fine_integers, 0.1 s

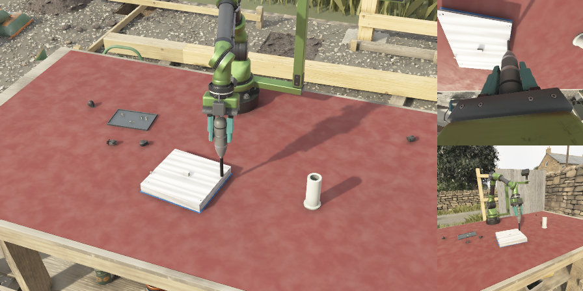R 442 118 174, 21 4 -98, -21 98 0, 40. Camera 1655 613 1116, -74 -31 -60, -37 93 -2
44212,11842,17410,-3099,29114,295,3990

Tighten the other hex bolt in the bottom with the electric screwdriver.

44210,11827,16911,-3087,29116,276,2992
